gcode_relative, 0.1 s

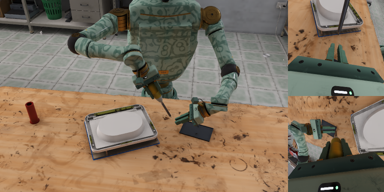R 510 -75 230, 8 48 -87, 11 -88 -47, 33. L 525 31 78, -14 -81 -57, -98 17 0, 11. Base. Camera 1461 -178 937, -80 4 -60, 5 100 0

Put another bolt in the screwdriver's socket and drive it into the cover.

T1 G91 G1 X7.1 Y-12.5 Z6.6 A-2.3 B-0.6 C-0.2 S0.0
T2 G91 G1 X0.8 Y4.5 Z2.3 A0.6 B-3.0 C-2.5 S11.3
